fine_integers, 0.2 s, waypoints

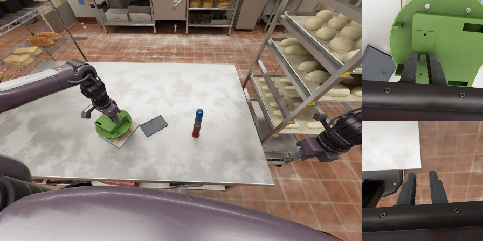R 379 -401 193, 0 0 -100, 18 -98 0, 20. L 458 417 128, -1 0 -100, 31 95 0, 16. Base. Head 10 55. Camera 126 13 693, 56 10 -82, 17 -98 0
37907,-40108,19309,31269,2766,-53,2037,45798,41681,12843,-4940,-30970,7,1557,0,0,0,1742,9589

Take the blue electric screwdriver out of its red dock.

37907,-40164,19286,31273,2765,-45,2037,45853,41665,12888,-4951,-31065,-182,1557,-7,-6,1,1719,9589
